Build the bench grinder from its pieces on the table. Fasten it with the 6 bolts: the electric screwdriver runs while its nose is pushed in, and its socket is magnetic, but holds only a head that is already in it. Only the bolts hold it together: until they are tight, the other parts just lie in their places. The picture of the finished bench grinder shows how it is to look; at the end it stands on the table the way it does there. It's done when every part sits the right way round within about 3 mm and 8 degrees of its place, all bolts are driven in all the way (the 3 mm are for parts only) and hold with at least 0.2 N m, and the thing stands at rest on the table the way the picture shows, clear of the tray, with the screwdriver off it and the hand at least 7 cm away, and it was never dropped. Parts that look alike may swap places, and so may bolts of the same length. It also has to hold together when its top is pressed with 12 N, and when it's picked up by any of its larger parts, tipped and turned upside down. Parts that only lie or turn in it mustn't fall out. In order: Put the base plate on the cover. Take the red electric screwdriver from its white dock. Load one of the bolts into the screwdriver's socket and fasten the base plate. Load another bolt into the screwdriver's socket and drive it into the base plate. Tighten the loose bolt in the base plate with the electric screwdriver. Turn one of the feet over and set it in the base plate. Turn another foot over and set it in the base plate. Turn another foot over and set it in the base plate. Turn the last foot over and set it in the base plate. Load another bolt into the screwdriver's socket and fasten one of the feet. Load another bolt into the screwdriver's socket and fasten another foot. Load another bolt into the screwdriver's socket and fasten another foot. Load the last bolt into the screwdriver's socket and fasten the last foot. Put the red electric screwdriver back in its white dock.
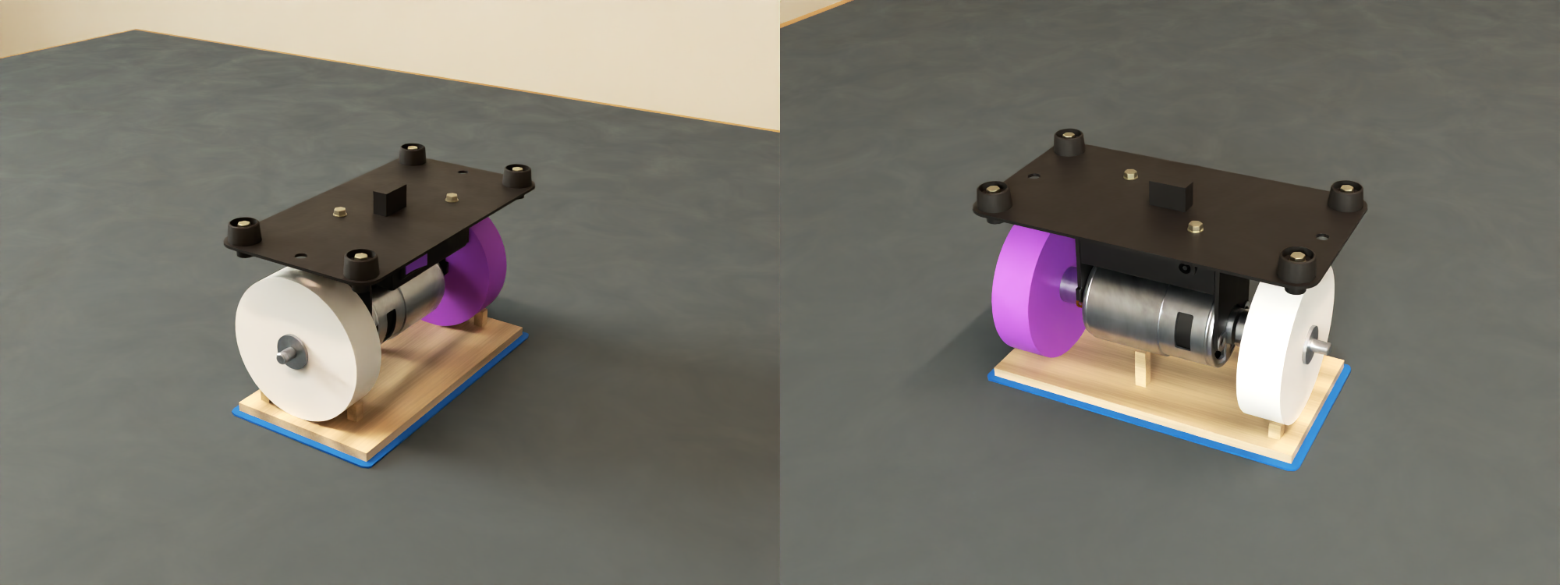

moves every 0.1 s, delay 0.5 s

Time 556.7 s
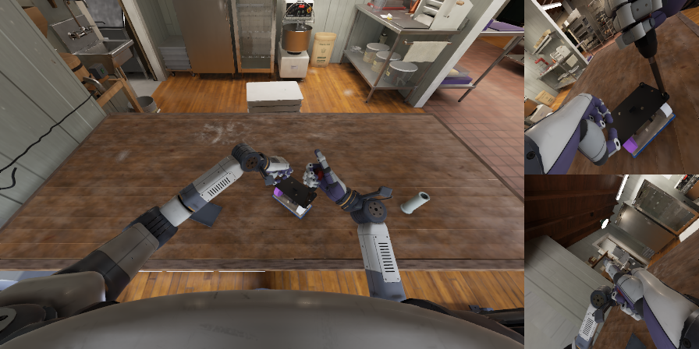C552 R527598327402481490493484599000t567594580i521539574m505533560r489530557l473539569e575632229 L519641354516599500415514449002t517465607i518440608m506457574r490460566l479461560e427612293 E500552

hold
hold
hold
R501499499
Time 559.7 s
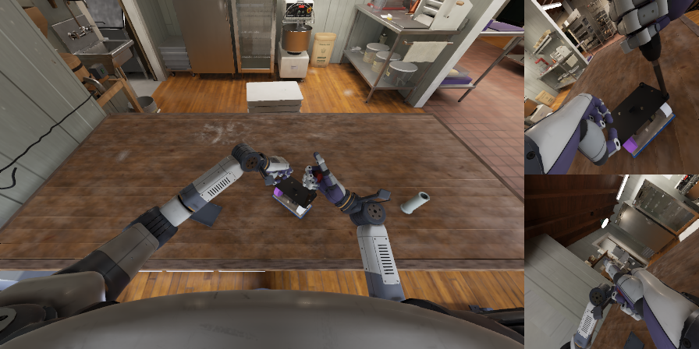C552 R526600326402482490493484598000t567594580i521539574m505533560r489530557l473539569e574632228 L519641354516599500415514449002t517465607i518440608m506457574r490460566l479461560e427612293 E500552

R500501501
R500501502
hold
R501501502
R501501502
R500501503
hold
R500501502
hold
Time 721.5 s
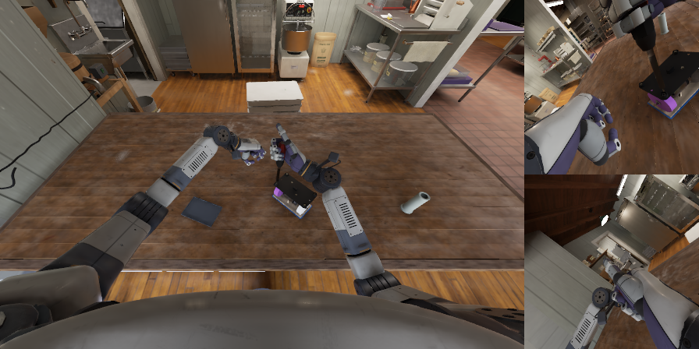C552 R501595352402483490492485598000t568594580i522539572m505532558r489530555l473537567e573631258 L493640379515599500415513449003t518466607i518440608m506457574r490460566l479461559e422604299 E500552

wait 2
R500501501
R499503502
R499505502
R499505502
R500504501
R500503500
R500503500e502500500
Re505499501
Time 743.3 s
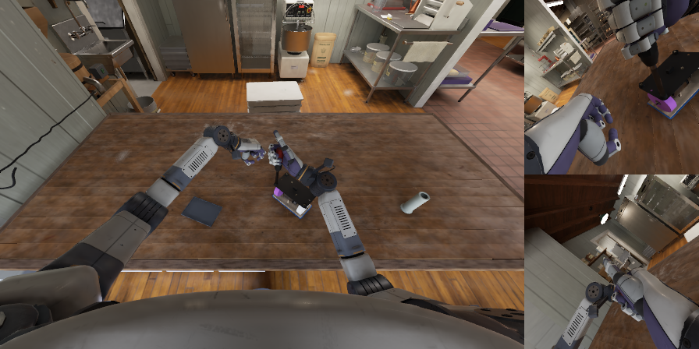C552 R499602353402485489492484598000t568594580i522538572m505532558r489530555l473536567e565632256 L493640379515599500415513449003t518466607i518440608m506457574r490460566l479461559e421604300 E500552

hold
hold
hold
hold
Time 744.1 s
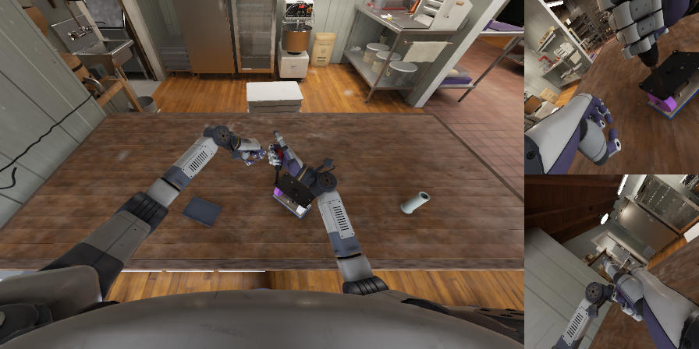C552 R499602353402485489492484598000t568594580i522538572m505532558r489530555l473536567e565632256 L493640379515599501415513449003t518466607i518440608m506457574r490460566l479461559e421604300 E500552

hold
hold
hold
hold
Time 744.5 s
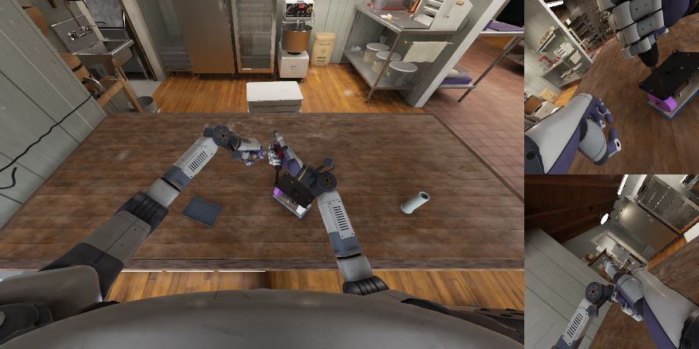C552 R499602353402485489492483598000t568594580i522538572m505532558r489530555l473536567e565632256 L493640379515599501415513449003t518466607i518440608m506457574r490460566l479461559e422604300 E500552

hold
hold
hold
hold
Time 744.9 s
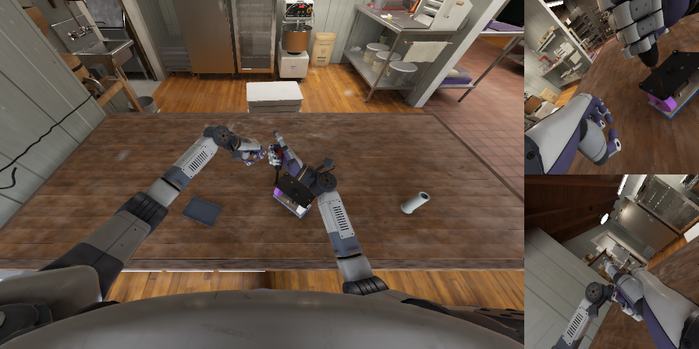C552 R499602353402485489492483598000t568594580i522538572m505532558r489530555l473536567e565632256 L493640379515599501415513449003t518466607i518440608m506457574r490460566l479461559e422604300 E500552

hold
hold
hold
hold
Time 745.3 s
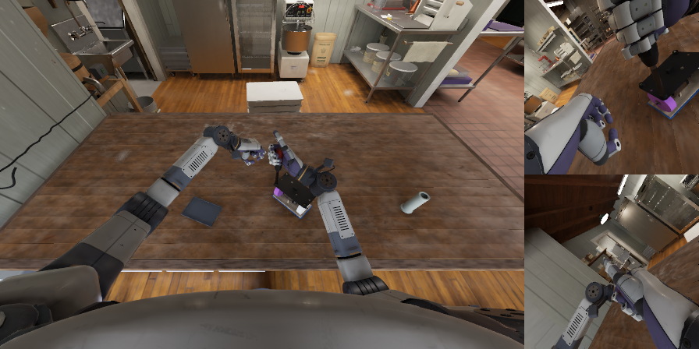C552 R499602353402485489492483598000t568594580i522538572m505532558r489530555l473536567e565632256 L493640379515599501415513449003t518466607i518440608m506457574r490460566l479461559e422604300 E500552

hold
hold
R500503500e501500498
Re505500499
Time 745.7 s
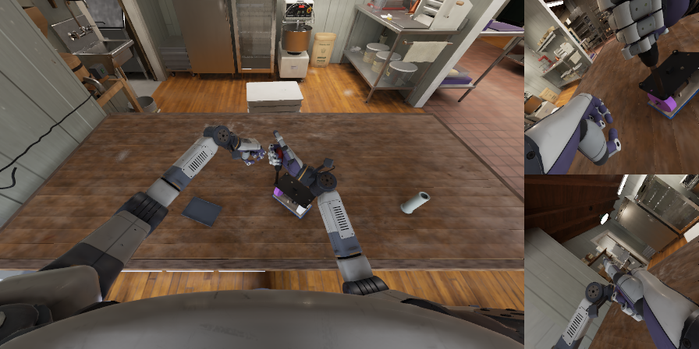C552 R499602353402485489492483598000t568594580i522538572m505532558r489530555l473536567e565632256 L493640379515599501415513449003t518466607i518440608m506457574r490460566l479461559e422604300 E500552

R500502501e507499500
R501501501e507499500
Re507498500
R501500500e508499500
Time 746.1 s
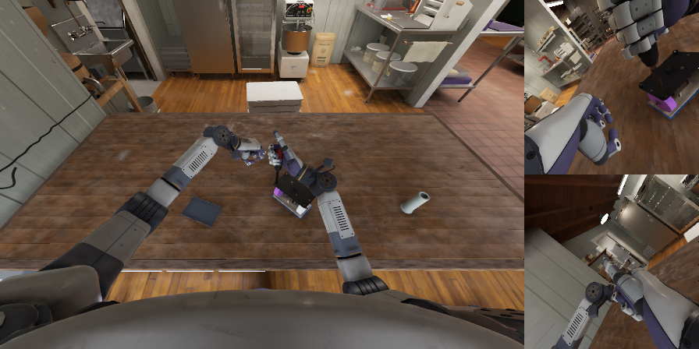C552 R500602353402485489492484598000t568594580i522538572m505532558r489530555l473536567e566632256 L493640379515599501415513449003t518466607i518440608m506457574r490460566l479461559e422604300 E500552

R501500501e508499501
Re507499501
R501501501
R501501500
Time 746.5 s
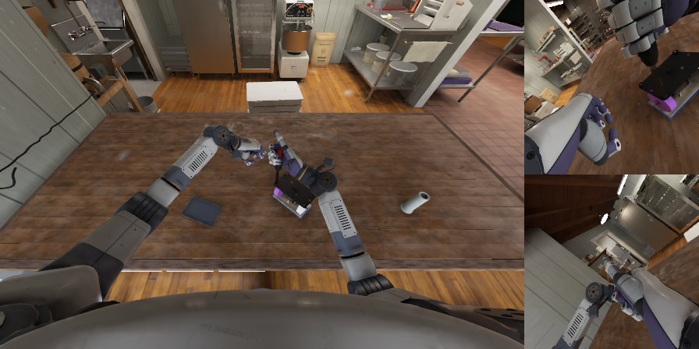C552 R500601353402485489492484598000t568594580i522538572m505532558r489530555l473536567e570632257 L493640379515599501415513449003t518466607i518440608m506457574r490460566l479461559e422604300 E500552

hold
hold
hold
hold
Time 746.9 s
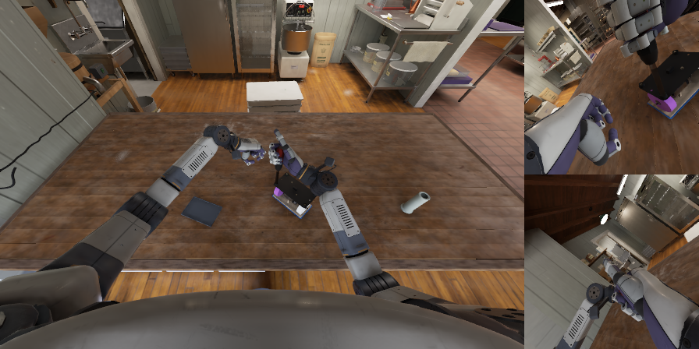C552 R500601353402484489492484598000t568594580i522538571m505532558r488530555l473536567e573631257 L493640379515599500415513449003t518466607i518440608m506457574r490460566l479461559e422604300 E500552

hold
R500500500
R500498500
R500496500
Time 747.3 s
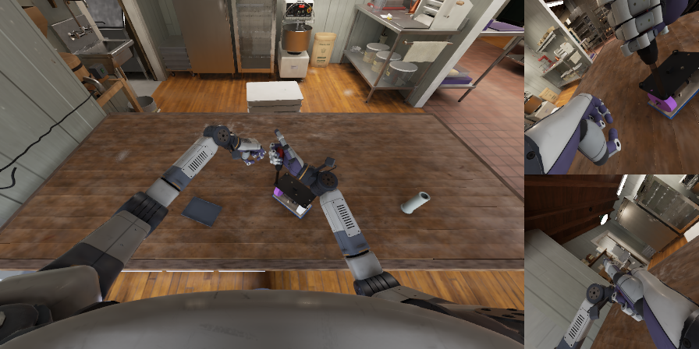C552 R500601353402484489492484598000t568594580i522538571m505532558r488530555l473536567e573631257 L493640379515599500415513449003t518466607i518440608m506457574r490460566l479461559e422604300 E500552

R500494500
R500492499
R499492498
R500493499
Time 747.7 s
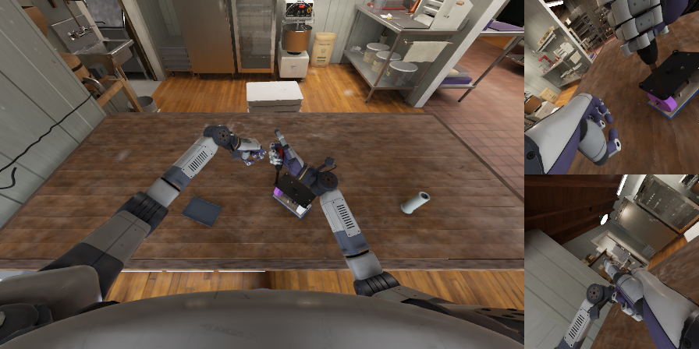C552 R500601353402484489492484598000t568594580i522538571m505532558r488530555l473536567e573631257 L493640379515599500415513449003t518466607i518440608m506457574r490460566l479461559e422604300 E500552

R500493500
R501494500
R501494500
R501494500
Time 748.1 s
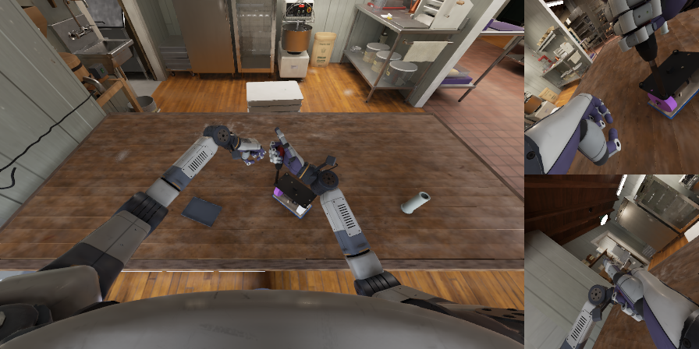C552 R500598352402483489492484598000t568594580i521538571m505532558r488530555l473536567e573631258 L493640379515599500415513449003t518466607i518440608m506457574r490460566l479461559e422604300 E500552

R500493500
R500494500
R500493500
R500495500
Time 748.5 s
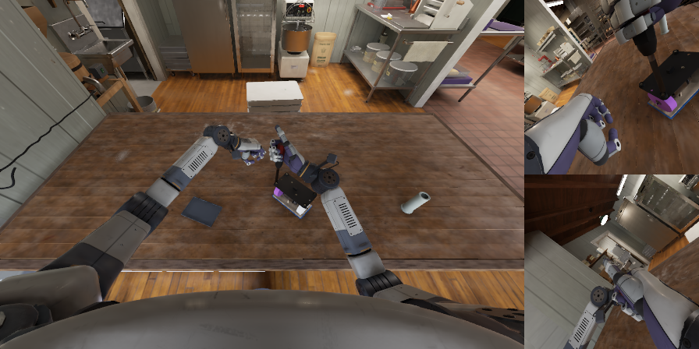C552 R500596352402483490492485598000t568594580i521538571m505532558r488530555l473536567e574630258 L493640379515599500415513449003t518466607i518440608m506457574r490460566l479461559e422604299 E500552

hold
R500499500
hold
hold
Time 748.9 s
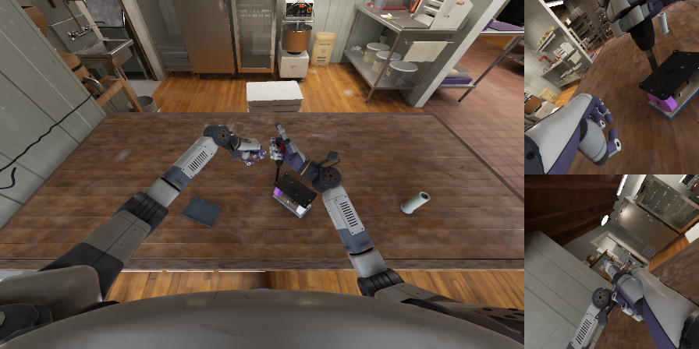C552 R501594352402483489492485598000t568594580i521538571m505532558r488530555l473536567e575630259 L493640379515599500415513449003t518466607i518440608m506457574r490460566l479461559e422604299 E500552

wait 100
R502499499 L499499499
R508498499500502500500 L495495496500499500500
R518495499500504500500 L489490490499497500500
R533490498500507500500e521497487 L481484483499495501500
R545485497501509499500 L474479476498494501500
R553485497501511499500 L469475472498493501500
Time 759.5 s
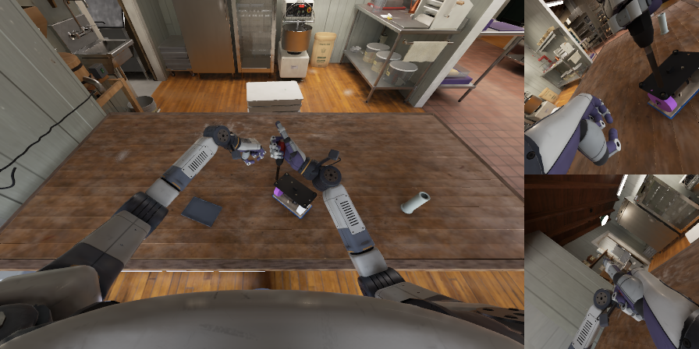C552 R500593352402483489492485598000t568594580i521538571m505532558r488530555l473536567e576630259 L493640379515599500415513449003t518466607i518440608m506457574r490460566l479461559e422604299 E500552

R555486497501512500500 L467472470498492500500
R556489498500512500500 L465473470497491501500
R556490498500512500500 L463474469497491501500
R556491498500512500500e520493478 L463477468497491501500
